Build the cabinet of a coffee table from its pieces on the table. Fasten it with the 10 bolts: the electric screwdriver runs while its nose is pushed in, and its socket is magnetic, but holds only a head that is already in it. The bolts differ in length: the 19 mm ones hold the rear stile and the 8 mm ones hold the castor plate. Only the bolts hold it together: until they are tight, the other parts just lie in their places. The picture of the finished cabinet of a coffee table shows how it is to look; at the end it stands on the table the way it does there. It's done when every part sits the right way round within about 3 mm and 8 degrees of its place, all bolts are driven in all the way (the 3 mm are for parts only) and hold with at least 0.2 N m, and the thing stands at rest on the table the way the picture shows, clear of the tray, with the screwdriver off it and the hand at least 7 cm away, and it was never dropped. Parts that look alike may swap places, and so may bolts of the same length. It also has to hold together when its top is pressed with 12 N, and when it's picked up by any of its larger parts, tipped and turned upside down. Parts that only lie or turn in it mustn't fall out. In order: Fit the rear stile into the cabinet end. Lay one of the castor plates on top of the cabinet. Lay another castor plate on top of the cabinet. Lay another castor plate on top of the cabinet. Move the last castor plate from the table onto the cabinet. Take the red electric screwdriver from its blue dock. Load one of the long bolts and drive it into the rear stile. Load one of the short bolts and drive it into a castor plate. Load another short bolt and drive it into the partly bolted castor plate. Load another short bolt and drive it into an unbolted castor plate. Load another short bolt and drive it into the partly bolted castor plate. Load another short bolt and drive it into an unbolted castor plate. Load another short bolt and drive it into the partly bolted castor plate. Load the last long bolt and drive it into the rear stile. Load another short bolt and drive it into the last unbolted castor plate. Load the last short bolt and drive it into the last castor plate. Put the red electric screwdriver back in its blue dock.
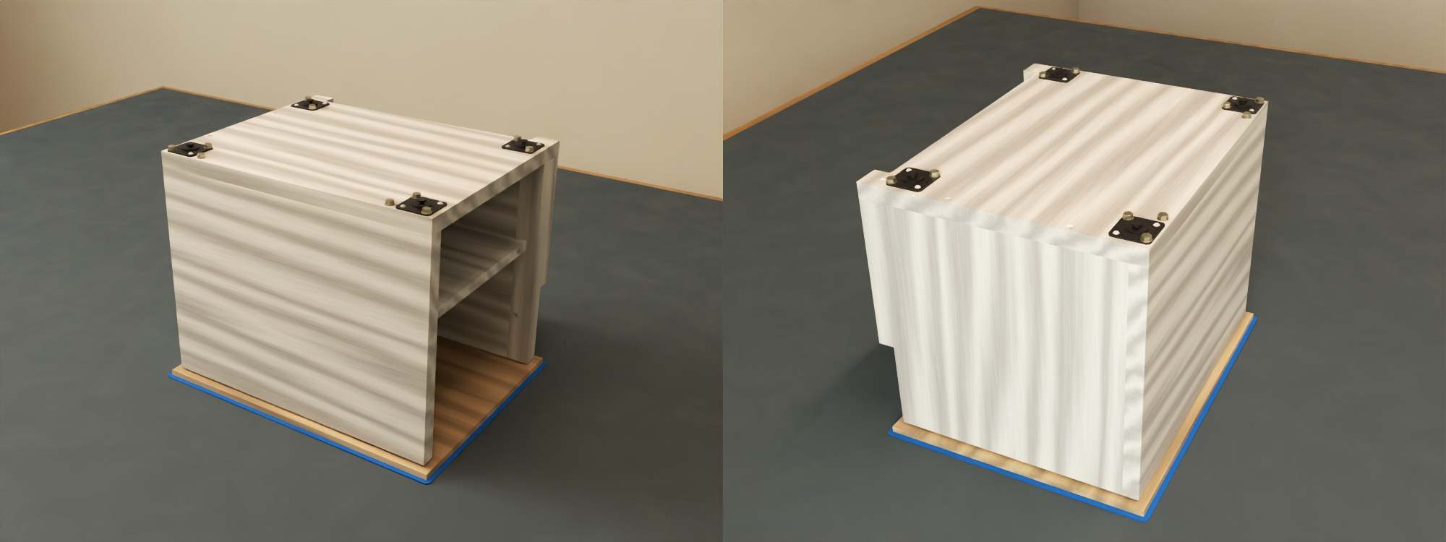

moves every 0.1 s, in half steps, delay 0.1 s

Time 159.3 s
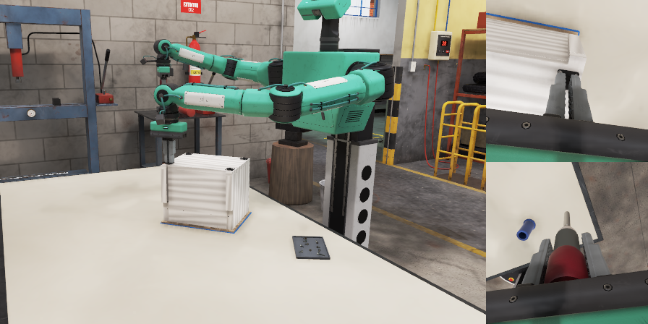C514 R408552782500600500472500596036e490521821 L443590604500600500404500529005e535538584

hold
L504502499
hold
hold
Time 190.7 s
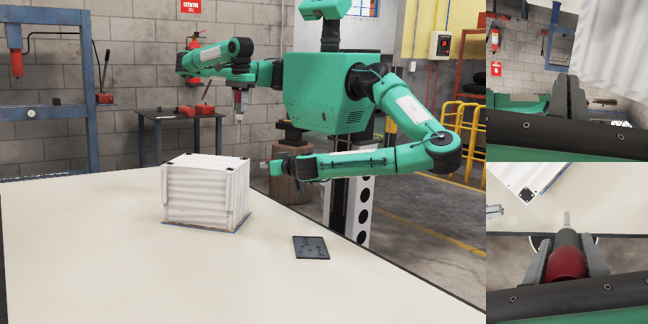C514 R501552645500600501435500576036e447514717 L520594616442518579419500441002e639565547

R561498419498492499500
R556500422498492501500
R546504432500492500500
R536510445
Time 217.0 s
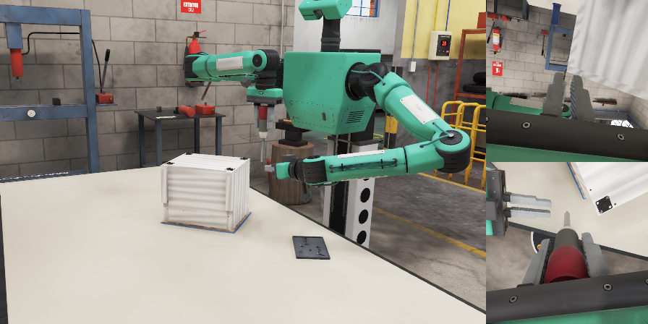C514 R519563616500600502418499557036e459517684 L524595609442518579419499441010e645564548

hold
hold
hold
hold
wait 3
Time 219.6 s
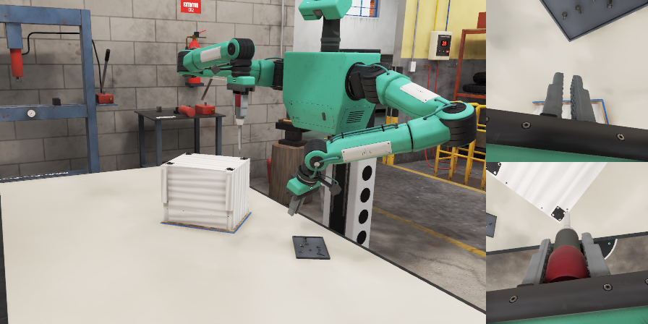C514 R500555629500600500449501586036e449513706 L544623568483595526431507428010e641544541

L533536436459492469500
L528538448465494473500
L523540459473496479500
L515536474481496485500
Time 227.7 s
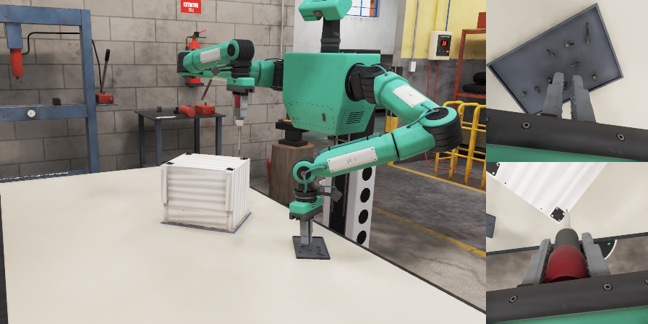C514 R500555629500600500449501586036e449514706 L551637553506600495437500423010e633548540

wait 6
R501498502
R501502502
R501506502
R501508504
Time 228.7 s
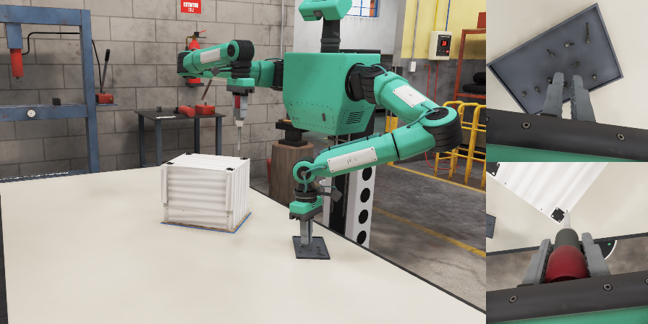C514 R500556629500600500449501586036e449514706 L551637553506600495437500423010e633548540

R501508504
R501508504
R501506504
hold
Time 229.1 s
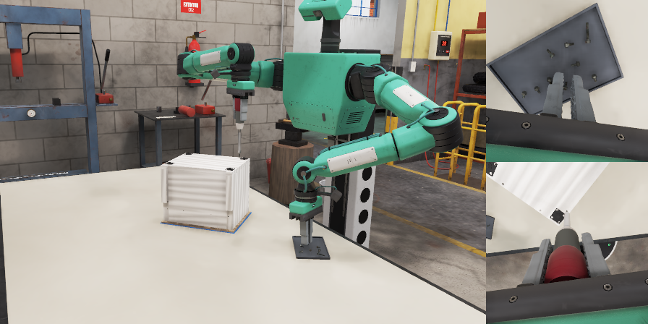C514 R500558629500600500449501586036e449515706 L551637553506600495437500423010e633548540

R501498502
hold
hold
hold
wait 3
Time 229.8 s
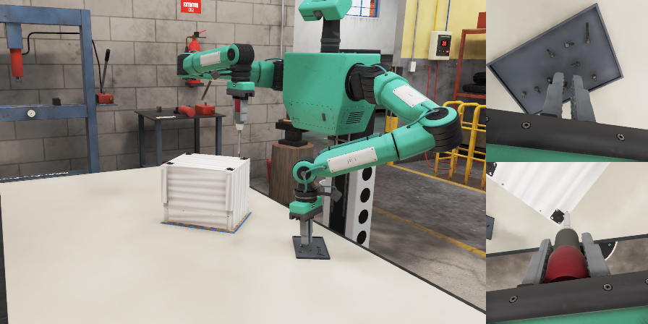C514 R500558629500600500449501586036e449516706 L551637553506600495437500423010e633548540

hold
R501502504
R501508504
R501510504
R501506502
R501502502
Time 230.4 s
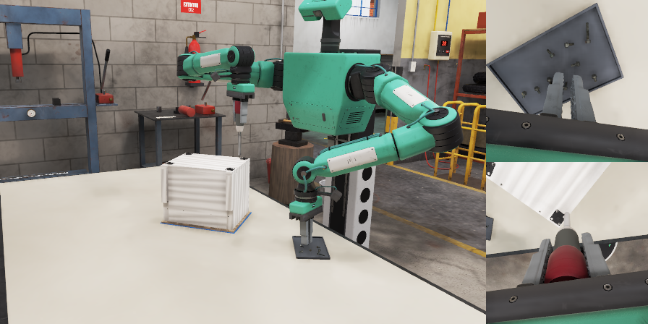C514 R500560629500600500449501586036e449517706 L551637553506600495437500423010e633548540

hold
hold
hold
hold
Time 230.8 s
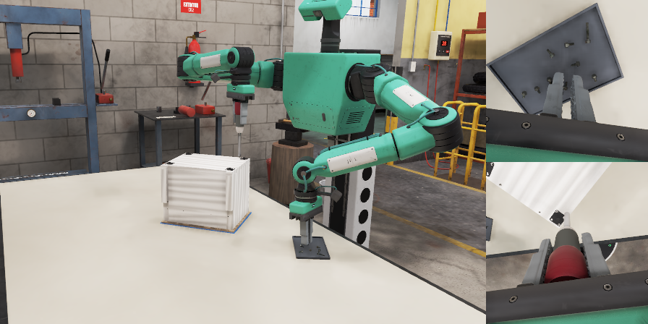C514 R500561629500600500449500586036e449517706 L551637553506600495437500423010e633548540

hold
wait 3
R501498504
hold
hold
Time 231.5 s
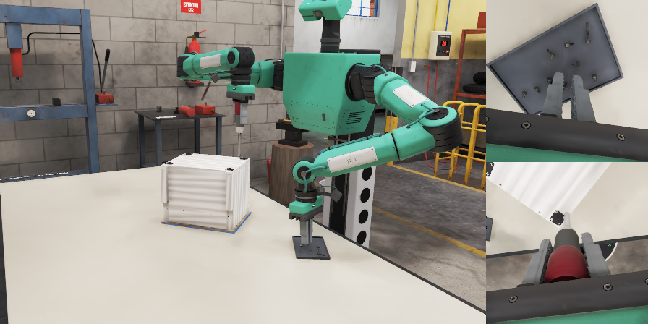C514 R500561629500600500449500586036e449517706 L551637553506600495437500423010e633548540

R501498504
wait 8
R501502504
R501506504
R501508504
hold
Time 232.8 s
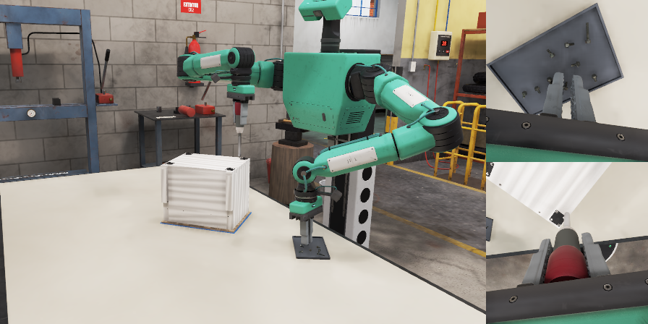C514 R500561629500600499449501586036e449517706 L551637553506600495437500423010e633548540

hold
hold
hold
L499500502
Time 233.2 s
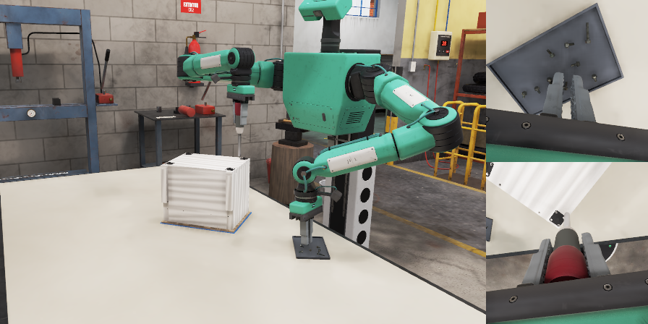C514 R500561629500600499449501586036e449517706 L551637553506600495437500423010e633548540

R501506504 L497504503
L497510503
L497512505
L497512505
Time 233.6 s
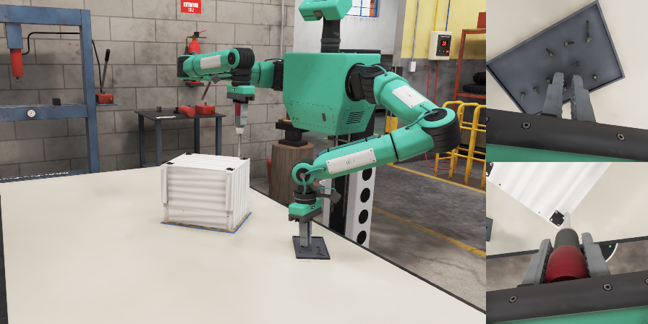C514 R500562629500600499449501586036e449517706 L550639553506600495437500423010e632549540

R501506504 L499508502
L501504502
hold
L501498502
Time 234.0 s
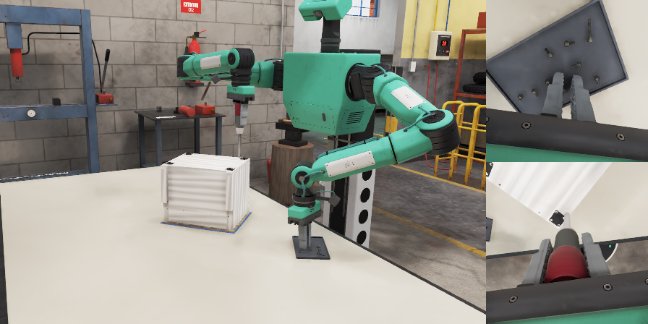C514 R500562629500600499449501586036e449517706 L550641554506600495437500423010e631550540

R501506504 L500498500500500500497
L500498500500500500504
hold
R501506502
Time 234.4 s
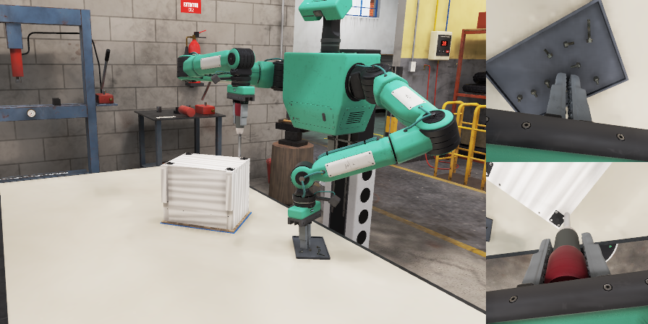C514 R500562629500600499449501586036e449518706 L550641553506600496437500423004e631550540

hold
R501506504 L499498504
R501506504
L497498505
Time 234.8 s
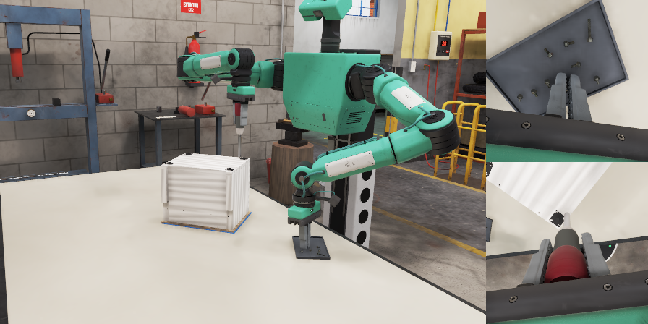C514 R500562629500600499449501586036e449518706 L550641554506600496437500423004e631550540

hold
L499498502
R501506504 L499500502
hold
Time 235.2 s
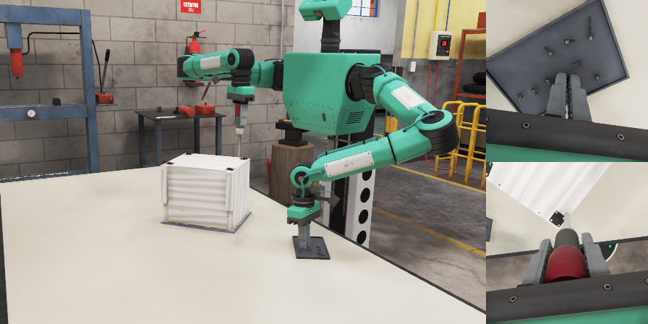C514 R500562629500600499449501586036e449518706 L550641554506600496437500423004e631550540

L499500504
R501508504
hold
R501506502
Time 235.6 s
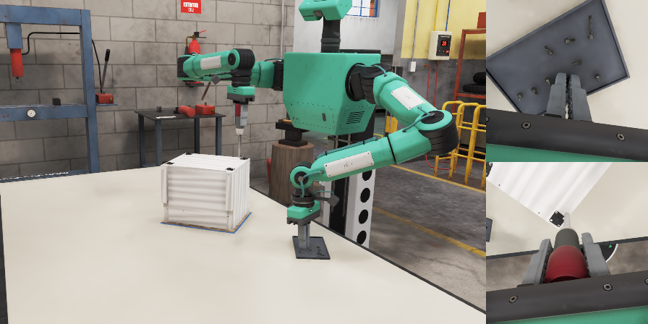C514 R500562629500600499449501586036e449518706 L549641554506600496437500423004e631550540

hold
R501506504 L501500502
hold
hold
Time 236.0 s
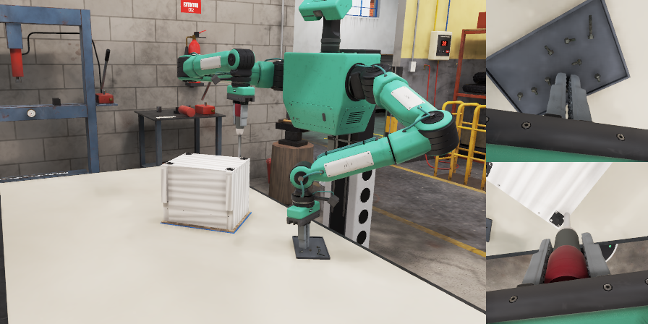C514 R500562629500600499449501586036e449518706 L549641554506600496437500423004e631550540

hold
R501508502
hold
hold
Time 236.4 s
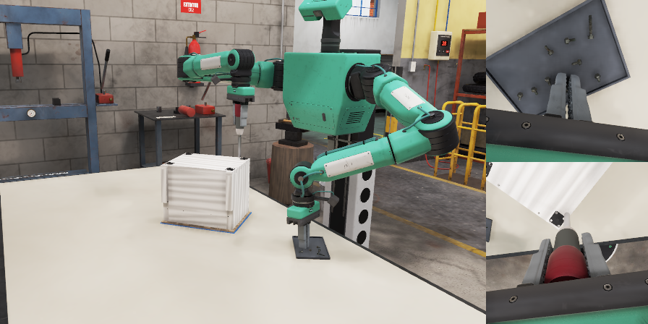C514 R500563629500600499449500586036e449518706 L549641554506600496437500423004e631550540

R501506504
hold
hold
hold
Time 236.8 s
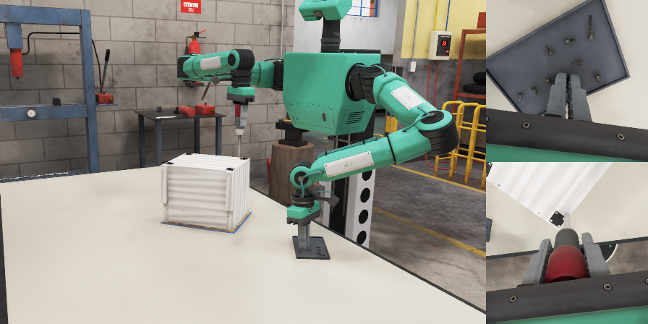C514 R500563629500600499449501586036e449518706 L549641554506600496437500423004e631550540

hold
R501508504
hold
hold
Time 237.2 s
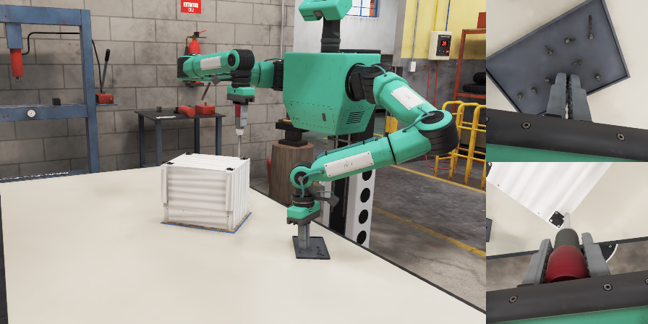C514 R500563629500600499449501586036e449518706 L549641554506600496437500423004e631550540

hold
hold
hold
hold
